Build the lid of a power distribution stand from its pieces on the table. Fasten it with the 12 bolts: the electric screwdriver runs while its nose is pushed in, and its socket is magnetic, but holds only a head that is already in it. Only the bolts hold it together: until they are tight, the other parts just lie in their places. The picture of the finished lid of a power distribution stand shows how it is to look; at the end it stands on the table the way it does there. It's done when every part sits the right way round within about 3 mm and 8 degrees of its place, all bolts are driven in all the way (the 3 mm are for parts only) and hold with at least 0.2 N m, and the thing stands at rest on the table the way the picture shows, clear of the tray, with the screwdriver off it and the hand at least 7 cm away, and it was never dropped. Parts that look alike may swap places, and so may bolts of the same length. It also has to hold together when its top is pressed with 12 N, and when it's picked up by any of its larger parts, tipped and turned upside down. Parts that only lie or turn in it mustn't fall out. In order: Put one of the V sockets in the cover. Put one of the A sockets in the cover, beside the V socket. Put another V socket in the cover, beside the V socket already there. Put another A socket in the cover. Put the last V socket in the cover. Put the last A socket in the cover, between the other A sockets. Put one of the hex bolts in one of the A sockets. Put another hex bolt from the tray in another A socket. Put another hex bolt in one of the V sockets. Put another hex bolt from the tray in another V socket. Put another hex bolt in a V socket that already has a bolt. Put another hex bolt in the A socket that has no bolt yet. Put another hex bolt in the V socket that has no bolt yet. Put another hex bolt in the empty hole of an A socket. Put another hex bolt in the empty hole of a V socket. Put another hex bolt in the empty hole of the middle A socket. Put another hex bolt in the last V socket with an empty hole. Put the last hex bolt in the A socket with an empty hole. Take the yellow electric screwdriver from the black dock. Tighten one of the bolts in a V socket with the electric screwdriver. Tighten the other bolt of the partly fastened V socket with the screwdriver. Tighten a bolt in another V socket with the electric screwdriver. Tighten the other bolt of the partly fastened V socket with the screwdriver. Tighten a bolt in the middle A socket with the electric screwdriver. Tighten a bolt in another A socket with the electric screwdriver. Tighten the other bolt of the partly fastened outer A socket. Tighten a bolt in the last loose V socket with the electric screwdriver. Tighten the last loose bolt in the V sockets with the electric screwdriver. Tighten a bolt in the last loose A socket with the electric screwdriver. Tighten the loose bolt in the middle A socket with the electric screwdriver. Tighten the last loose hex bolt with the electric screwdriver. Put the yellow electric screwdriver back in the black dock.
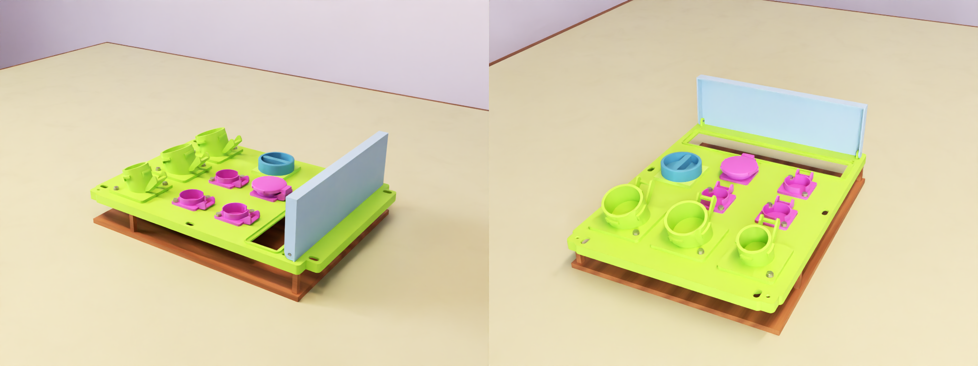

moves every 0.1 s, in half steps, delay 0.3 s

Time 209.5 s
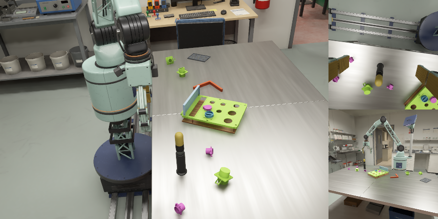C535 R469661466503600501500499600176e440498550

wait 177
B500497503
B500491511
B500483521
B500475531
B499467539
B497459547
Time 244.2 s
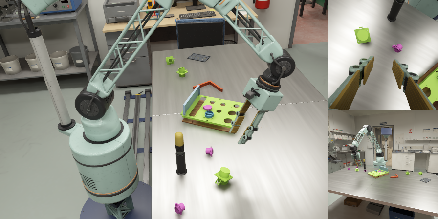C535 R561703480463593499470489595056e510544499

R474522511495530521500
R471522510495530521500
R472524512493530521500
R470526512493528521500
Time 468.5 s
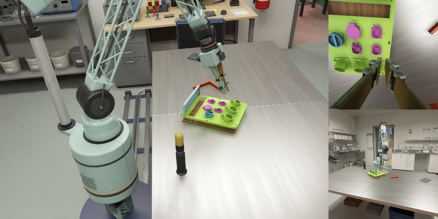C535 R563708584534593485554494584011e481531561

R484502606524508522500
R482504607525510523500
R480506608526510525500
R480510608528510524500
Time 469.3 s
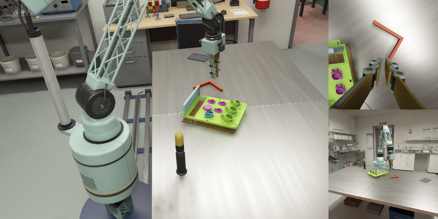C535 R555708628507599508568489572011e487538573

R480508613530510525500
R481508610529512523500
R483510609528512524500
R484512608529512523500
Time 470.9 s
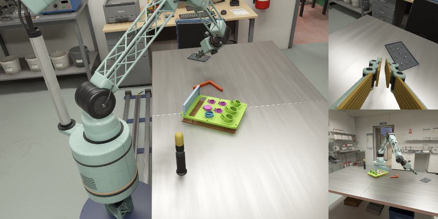C535 R541716718465566567589503545011e511579606

R486534580515508513500
R493534553513508507500
R495534527509506504500
R496526509
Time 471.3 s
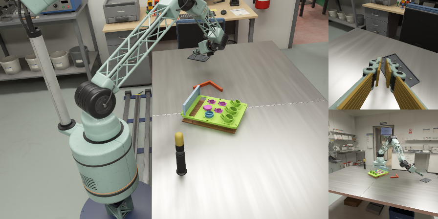C535 R538721739462554575591508540011e512594618

R496520502
R497514499
R500514500
R500512500
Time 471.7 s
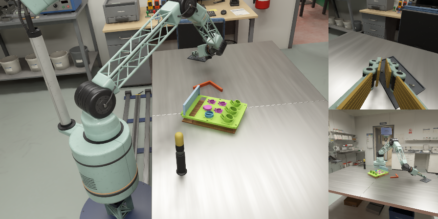C535 R537727747462549579592510538011e514603623

R500506500
R500506500
R498506501
R498506501
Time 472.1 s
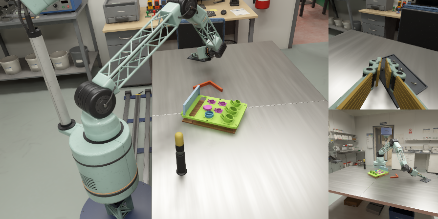C535 R536730747463548579592509538011e514605623

R500504500
R502504499
hold
R500504500
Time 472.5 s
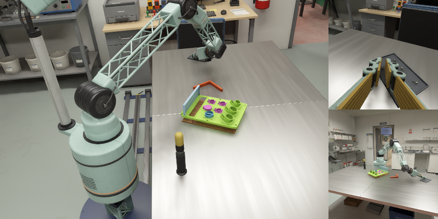C535 R536731747463548579592509538011e514605624

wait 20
R502502499
R502500499
hold
R500500500
hold
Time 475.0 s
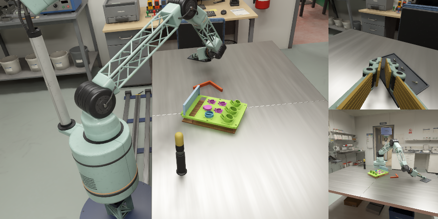C535 R536731747463548579592509538011e514606624

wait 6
R500500500500500500489
hold
hold
hold
hold
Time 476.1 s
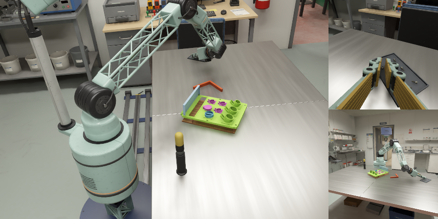C535 R536731747463548579592509538011e514605623

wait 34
R500498500
R500490500
R502478499
R504466494498502501500
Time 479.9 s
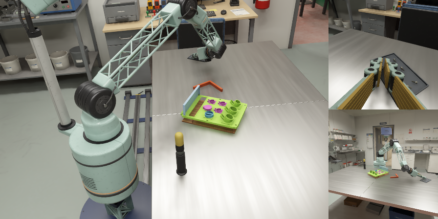C535 R536731747463548579592509538006e514605623

R508456476494504501500
R517448449491508500500
R526450422487510502500
R528460408486510503500
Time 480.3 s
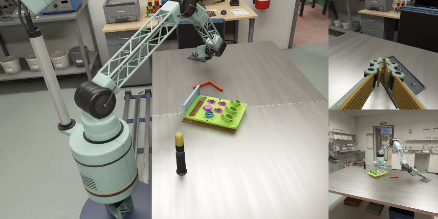C535 R537726746464548580593510536006e514602622

R530470403483512502500
R531474400481512503500
R533478399479514504500
R532484397478514504500
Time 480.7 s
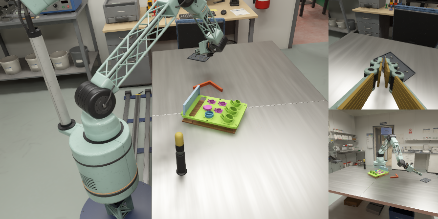C535 R542717730470554579595513527006e512587612

R530486398477516503500
R533486399477516503500
R534486398477516503500
R535486395477518503500
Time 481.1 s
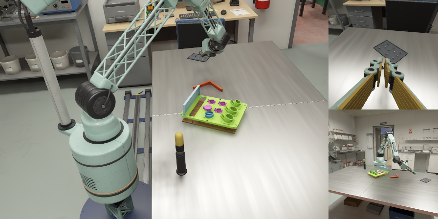C535 R549712709478562575597518513006e510572599

R534488394474520502500
R533488395474520502500
R534488398474520502500
R536490397473520504500
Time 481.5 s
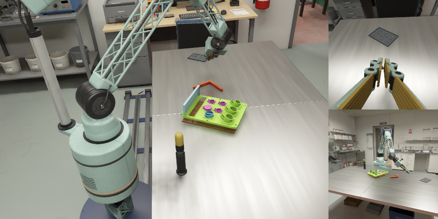C535 R555709688487572569598521498006e507561587

R538492396473520504500
R535496395472520503500
R533496395474520502500
R531496395474522502500
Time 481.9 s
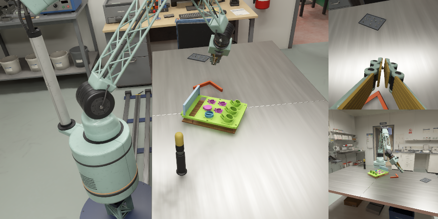C535 R563707667494581558596521480006e503551576

R532496397474522502500
R533494399474522502500
R533492399474520502500
R534494398475520504500
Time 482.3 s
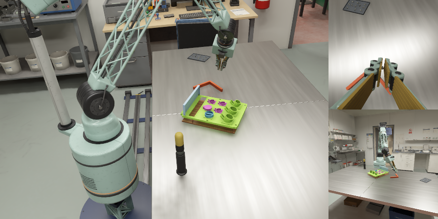C535 R569706645500589546591519463006e500545567

R535496395475520504500
R537502395475520504500
R533502395476518501500
R531502395476518501500
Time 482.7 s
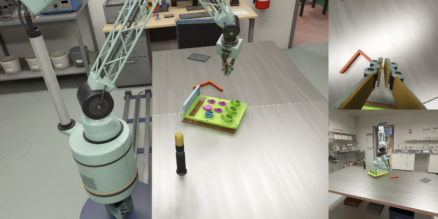C535 R576704624504595532584515447006e498541560

R531502395479516502500
R533504396479516502500
R532512397480516501500
R526520400480514501500
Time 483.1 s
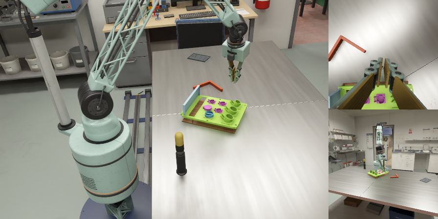C535 R582705603505598519576509436006e499539553

R520532414484512499500
R510542444487508500500
R501544470491506500500
R495538489493502499500
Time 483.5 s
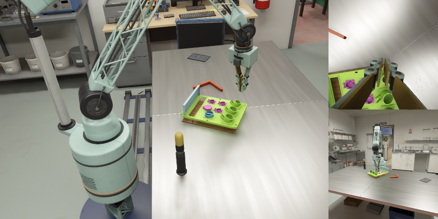C535 R588708582505600508569503428006e502540547

R494524496
R497518499
R499514498
R498510501
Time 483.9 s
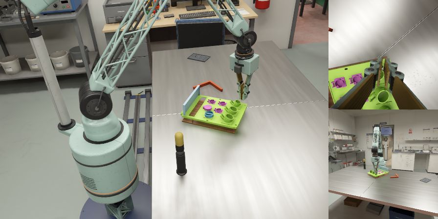C535 R588716576505600503567499425006e506544547

R498508501
hold
hold
hold
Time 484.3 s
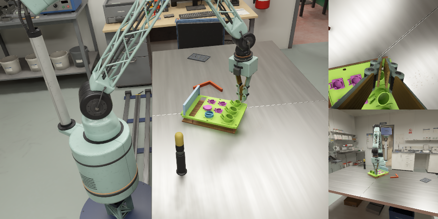C535 R588718576505600503567499425006e508545548

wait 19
R500502500
R500508500
R501510502
R501508502
R500504500
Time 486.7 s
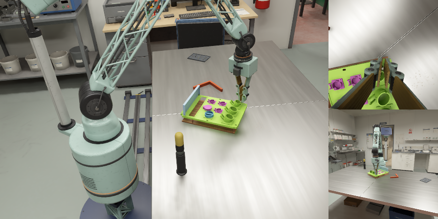C535 R588719576505600503567499425006e508545548

R502504499
R502504499499502503500
R500502500496502504500
R500502500496500504500
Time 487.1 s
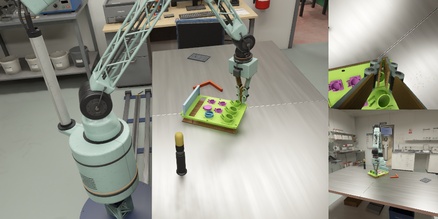C535 R588720576505600503567499425006e509546548

R500502500496498504500
R500504500496500504500
R501504502495500507500
R502504504491500509500
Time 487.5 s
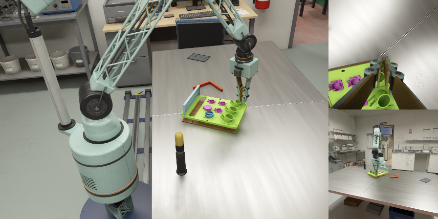C535 R588721576503600501566499425006e510547549

R504504503489500510500
R504506503490500507500
hold
R500502500498500501500
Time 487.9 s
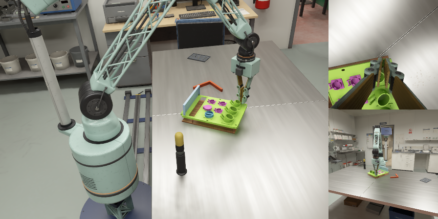C535 R588721576497600497567500425006e513550551

hold
hold
hold
hold
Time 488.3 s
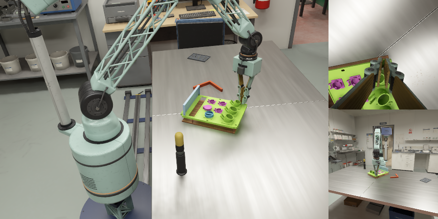C535 R588722577494599492567498425006e515552554

hold
hold
hold
R500500500500500500515
R500500500500500500504
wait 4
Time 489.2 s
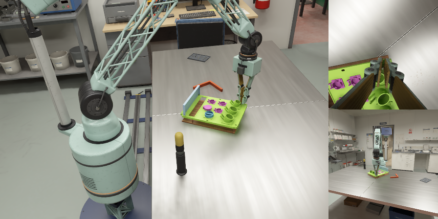C535 R588722577494600492566498425009e515552554

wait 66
R501494502
R503486501
R504474500
R507464501
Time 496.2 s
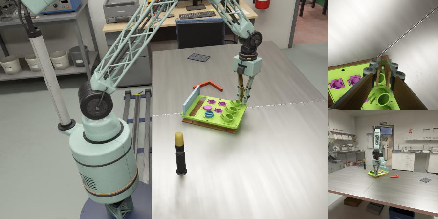C535 R588722577494599492566498425010e515552554

R502456521503498501500
R493450553506494499500
R483456582510490497500
R472468601513488496500
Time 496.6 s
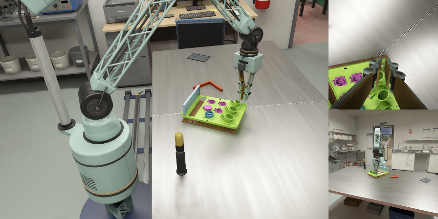C535 R589716577494600493566499425010e513550553

R467482608515488495500
R463486610518488496500
R463490610518486496500
R465498609521486496500
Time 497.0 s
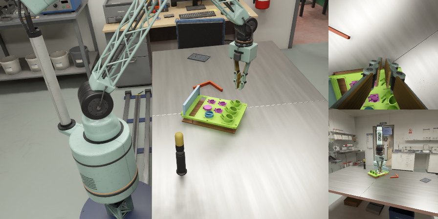C535 R585708595497600499572502430010e506546557

R463500610522486496500
R466500606522484496500
R463500605524484495500
R464502607524484495500
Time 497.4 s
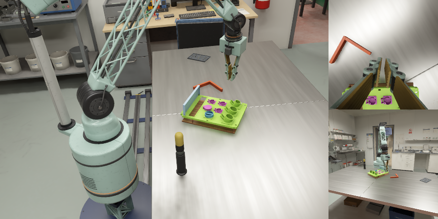C535 R578706618500600510578506438010e499543564

R462506608524484495500
R464508607524482495500
R462508604526482494500
R467508604526482494500
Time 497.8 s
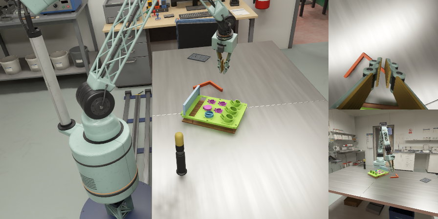C535 R570706640503597523585510448010e495543571

R465508605526482494500
R465508605526482494500
R463504605525482492500
R463504605526484494500
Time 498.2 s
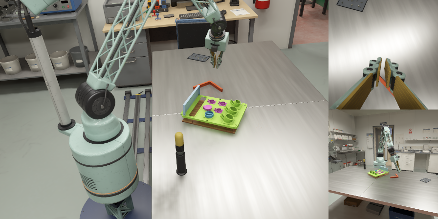C535 R562707662503593537591512461010e493545578

R463508605526484494500
R466512606526482494500
R464512607524482495500
R463512610524484495500
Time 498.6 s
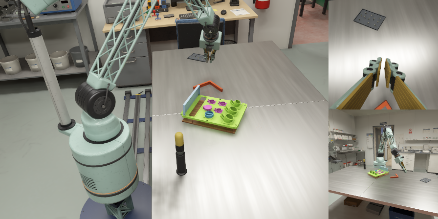C535 R554708684503586551596512475010e492548586

R463510610523484493500
R463512610523484493500
R464512607521486494500
R463516601521486494500
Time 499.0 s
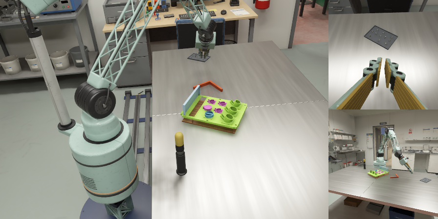C535 R547710706499578562599510488010e493555596

R465520600521488494500
R463524601521488496500
R466532597518490496500
R469540591516490496500
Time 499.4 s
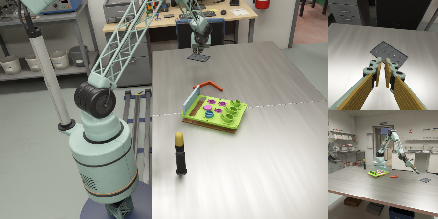C535 R539713727495570571600506500010e493564608

R478546569514492497500
R488550539510496497500
R495544513508500498500
R499534503
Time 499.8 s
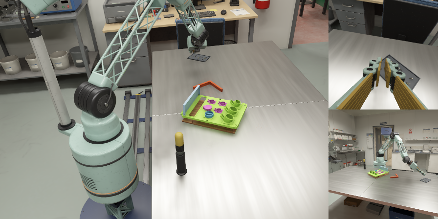C535 R532720747491563577600504509010e494576620

R500522500
R500512500
R500512500
R500512500
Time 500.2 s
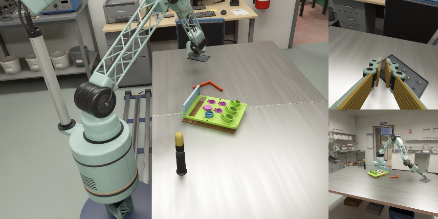C535 R531728750491560579599502510010e496585626

R500508500
R501506502
R501504502
R500504500
